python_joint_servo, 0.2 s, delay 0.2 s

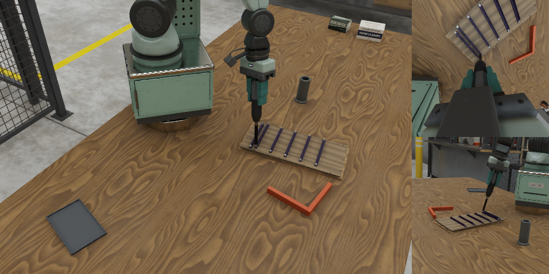R joints -69 25 -13 141 -32 8 -25, 208 228 176, 21 2 -98, 89 40 20, 30. Camera 1068 -148 809, -74 19 -65, 24 97 1
arm.servo_j([-1.206, 0.430, -0.224, 2.467, -0.558, 0.145, -0.430])
arm.gripper.move(0.030)

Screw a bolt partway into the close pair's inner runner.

arm.servo_j([-1.061, 0.433, -0.108, 2.444, -0.536, 0.175, -0.497])
arm.gripper.move(0.000)
